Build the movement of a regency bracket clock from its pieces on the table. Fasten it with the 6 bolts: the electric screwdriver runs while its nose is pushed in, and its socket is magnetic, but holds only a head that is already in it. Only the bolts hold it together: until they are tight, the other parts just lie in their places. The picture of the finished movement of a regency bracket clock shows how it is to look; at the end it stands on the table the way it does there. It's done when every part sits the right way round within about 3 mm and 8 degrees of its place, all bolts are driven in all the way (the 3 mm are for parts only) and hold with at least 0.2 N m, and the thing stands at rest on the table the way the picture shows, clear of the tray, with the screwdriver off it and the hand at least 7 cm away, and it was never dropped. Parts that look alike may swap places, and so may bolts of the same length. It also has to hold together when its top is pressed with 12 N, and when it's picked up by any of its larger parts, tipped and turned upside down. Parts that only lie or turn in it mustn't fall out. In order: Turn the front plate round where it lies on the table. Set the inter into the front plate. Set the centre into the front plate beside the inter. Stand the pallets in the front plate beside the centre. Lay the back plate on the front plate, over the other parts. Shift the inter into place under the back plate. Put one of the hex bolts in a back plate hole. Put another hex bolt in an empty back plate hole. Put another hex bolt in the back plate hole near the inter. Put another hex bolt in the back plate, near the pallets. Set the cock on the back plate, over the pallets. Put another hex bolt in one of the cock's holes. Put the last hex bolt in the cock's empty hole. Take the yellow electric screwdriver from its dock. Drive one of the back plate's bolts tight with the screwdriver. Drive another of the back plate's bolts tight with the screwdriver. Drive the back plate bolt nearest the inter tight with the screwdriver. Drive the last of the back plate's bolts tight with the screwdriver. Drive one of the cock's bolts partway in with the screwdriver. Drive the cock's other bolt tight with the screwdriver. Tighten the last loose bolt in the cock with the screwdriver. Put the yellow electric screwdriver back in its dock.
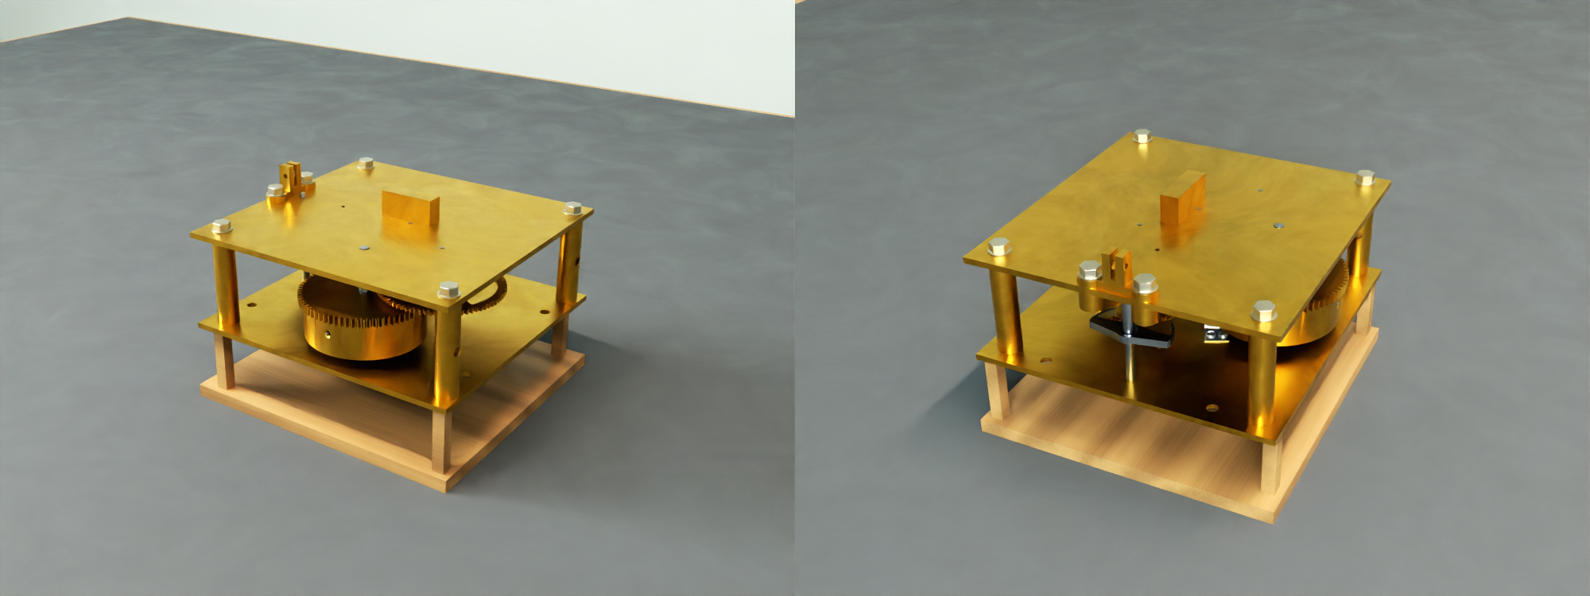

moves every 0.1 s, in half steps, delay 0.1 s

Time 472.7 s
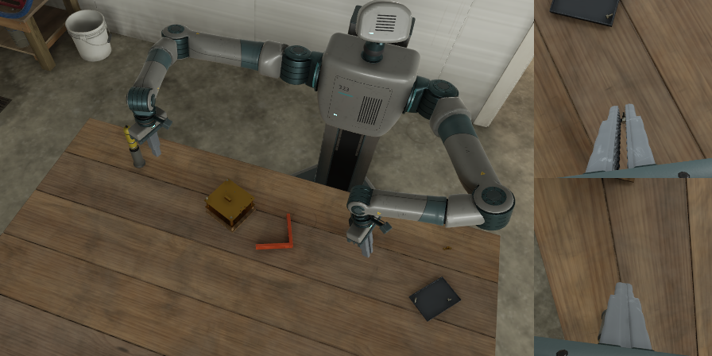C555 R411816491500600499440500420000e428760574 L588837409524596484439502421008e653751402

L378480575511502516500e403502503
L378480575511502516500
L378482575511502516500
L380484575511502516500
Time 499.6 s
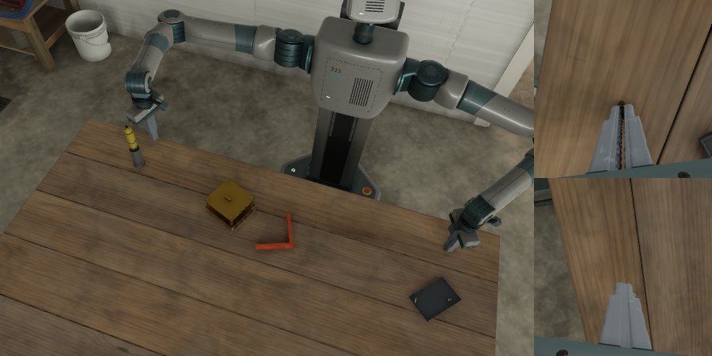C555 R406815510500600499441499419000e422758593 L672865426500600500511500401005e733766476

L456438507500482500500
L429430510500478500500
L405432515500478500500e467492445
Re499506496 L389438518500478500500
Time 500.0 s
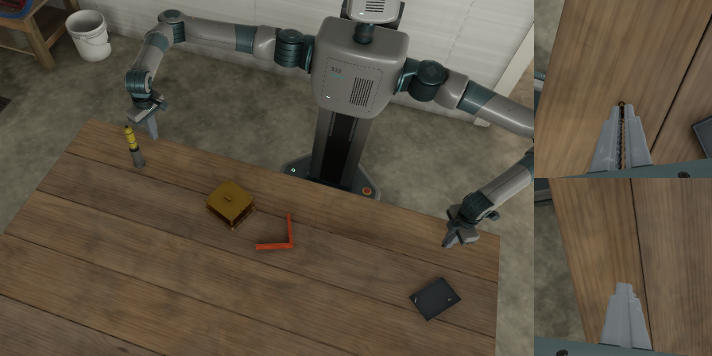C555 R406815510500600499441499419000e422758593 L666858427500600500519499402005e733766475

L380442520500480502500e443492419
L374446523502482502500
L370450525502484502500
L370456525502486500500
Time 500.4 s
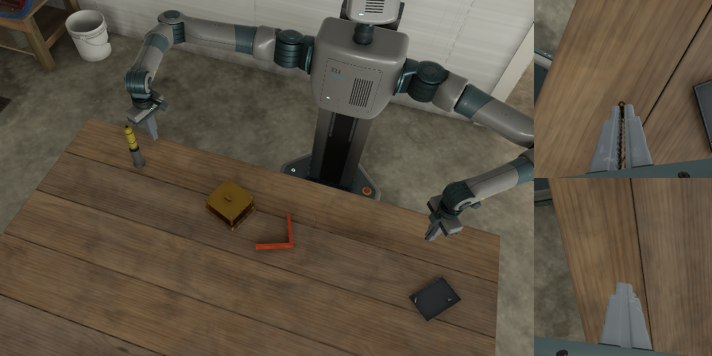C555 R406816510500600499441500419000e422759593 L648848429500600500530499405005e725765463

L370460525500486500500e403490403
L372462523500486500500
L372466523500488502500
L370472524500488502500
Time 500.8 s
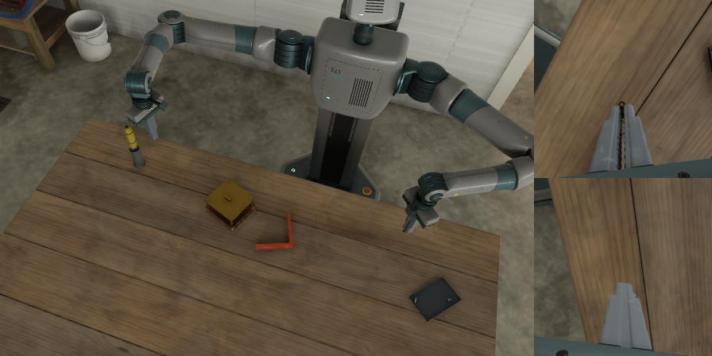C555 R406816510500600499441500419000e422759593 L627842433501600500537500407005e710763448

L366476524500488502500
L362478525500488502500e363492423
L365478527500488500500
L367480528500488500500
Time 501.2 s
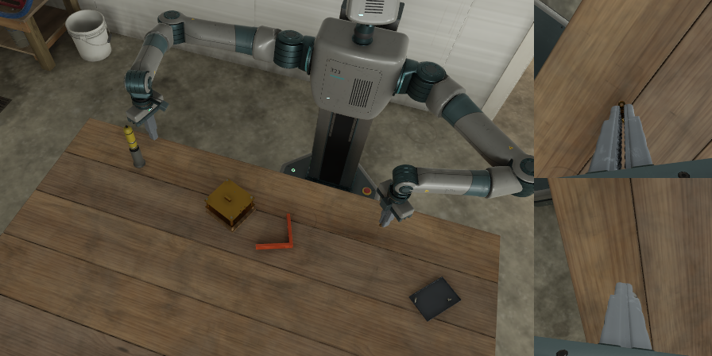C555 R406815510500600499441499419000e422759593 L606837436501600500544500410005e690763434

L369482526500488502500
L368482524500488502500e359492458
L366482522500488502500
L363482521498488502500
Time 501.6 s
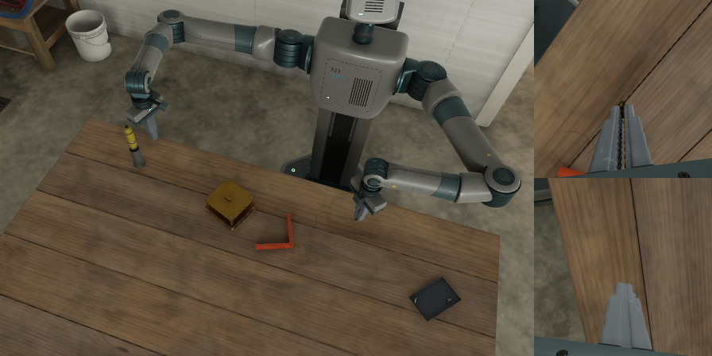C555 R406816510500600499441500419000e422759593 L584835440501600501550500413005e668761426

L365484520498488502500
L369488520498488502500
L371490519500488502500
L369492520500488502500e365496506
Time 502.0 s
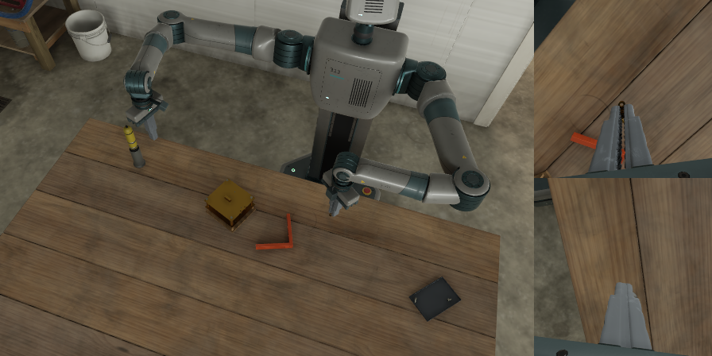C555 R406816510500600499441500419000e422759593 L563832443501600500555500417005e645760422

Re499502496 L367490520500488502500
L367490520498488502500
L366486522498486502500
L364492525498486502500
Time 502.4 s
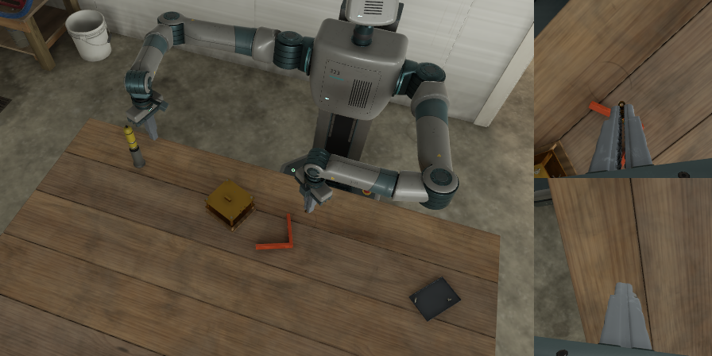C555 R406815510500600499441499419000e422760593 L541831446501600501561500421005e623759423

L363496527498486502500
L365502529498486502500
L367508528498484502500
L369514526498484502500
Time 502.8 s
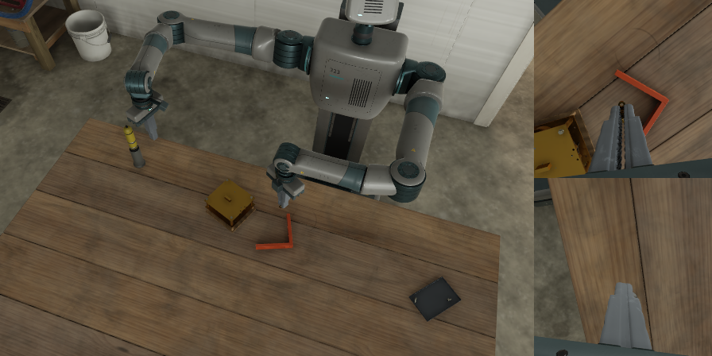C555 R406816510500600499441500419000e422759593 L519830450501600501567500426005e602759429

L370518524498482502500
L374520521498480502500e380516575
Re499500496 L395528515498484502500
L420538508e422522558
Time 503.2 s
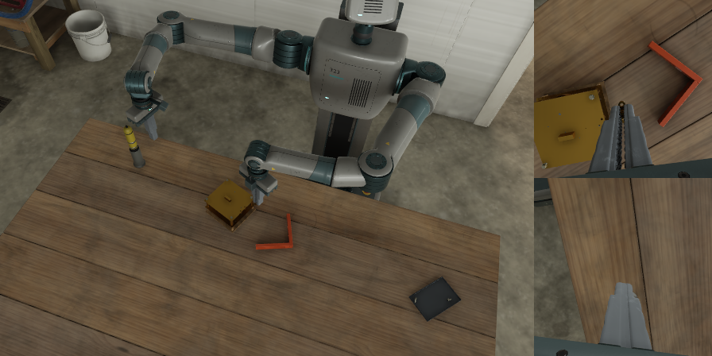C555 R406816510500600499441499419000e422759593 L498833454501600501574500433005e582762439

Re499510496 L454548503498496502500
L477544498
L493532497
hold
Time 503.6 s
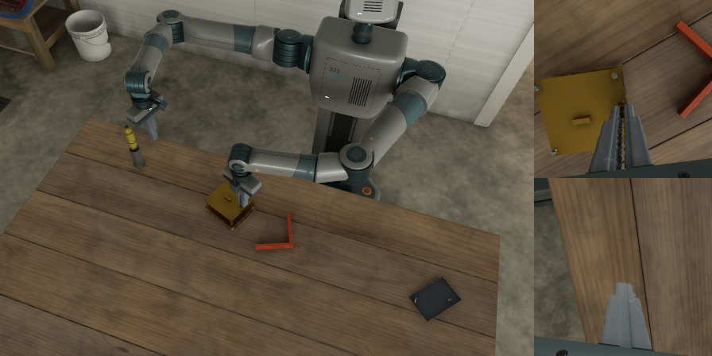C555 R406816510500600499441499419000e422759593 L487840455501600501577500436005e572766446

hold
L502500502
hold
hold
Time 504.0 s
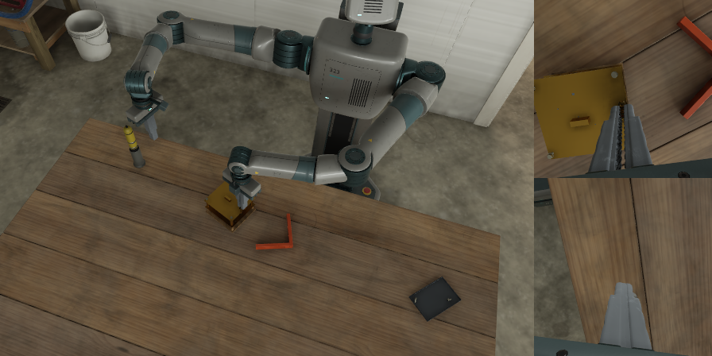C555 R406816510500600499441499419000e422759593 L487842455500600501577500436005e572767447

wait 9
L502500502
L504502497
L503506495
L503508495
L504508497
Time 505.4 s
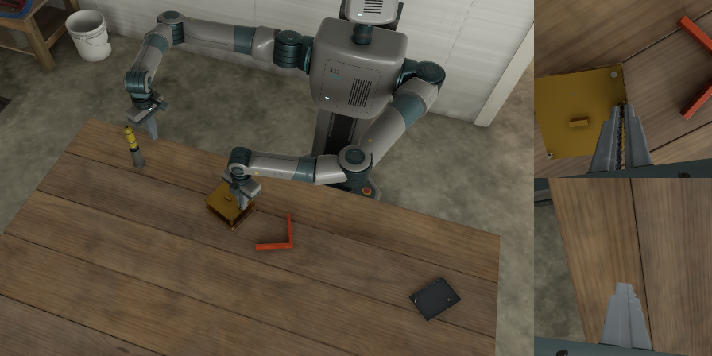C555 R406816510500600499441500419000e422759593 L487842454500600501577500436005e572768447

L502506500
L502504502
L502504502
hold
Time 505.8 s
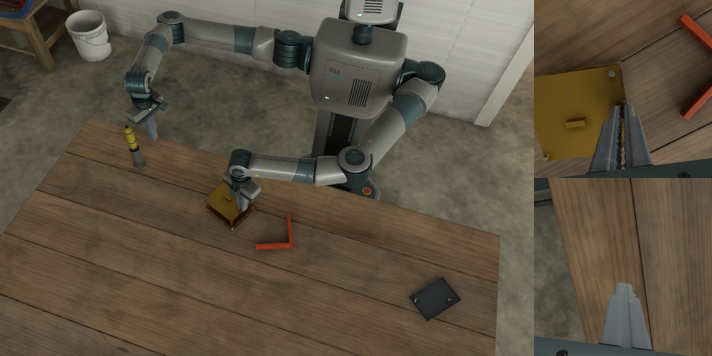C555 R406816510500600499441500419000e422759593 L487844454500600501577500436005e572769447

L502502502
hold
hold
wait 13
L502500502500500500514
